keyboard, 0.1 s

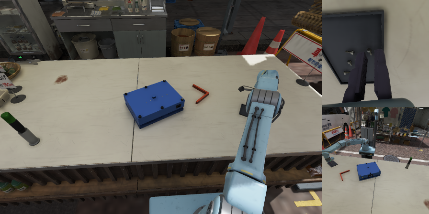R 550 662 659, 0 100 0, 33 0 94, 12. Base. Camera 693, 0 72 70, 100 0 0

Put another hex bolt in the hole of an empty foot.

> a2 f2 k1 l2
